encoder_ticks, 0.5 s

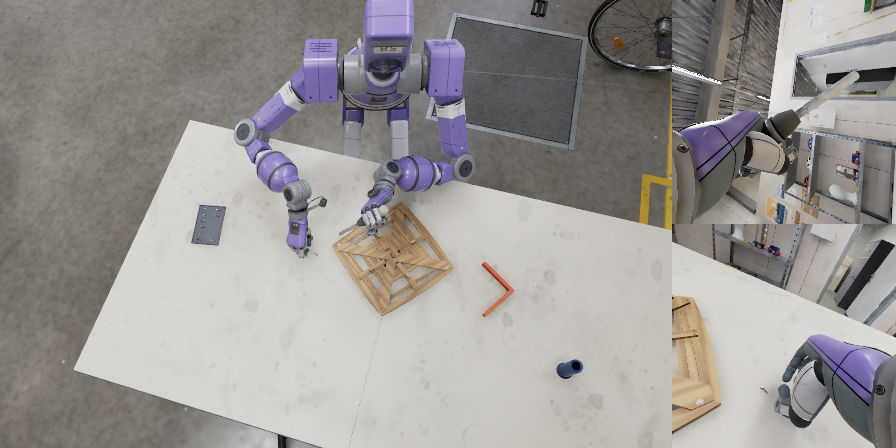R joints 56 53 -33 115 31 -71 65, 537 -243 35, 8 22 -97, 95 -32 1, 0, tips 17 36 106, 18 58 108, 6 43 74, -10 40 66. L joints 68 16 -56 118 -45 -58 17, 589 -15 271, 95 26 -18, -31 66 -68, 0, tips 35 -63 103, 20 -37 69, 5 -36 68, -9 -33 63. Torso joints 354. Base. Camera 1170 -88 1689, -40 -4 -92, -1 100 -3
2683,2651,1669,3356,2404,1241,2791,0,17,36,106,18,58,108,6,43,74,-10,40,66,2823,2233,1415,3390,1538,1389,2238,0,35,-63,103,20,-37,69,5,-36,68,-9,-33,63,354,0,0,2048

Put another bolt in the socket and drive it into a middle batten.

2673,2638,1657,3334,2382,1249,2788,0,18,36,106,18,57,107,6,43,74,-10,40,66,2824,2232,1416,3392,1542,1387,2237,0,34,-64,102,21,-46,56,5,-44,60,-10,-41,53,354,0,0,2048
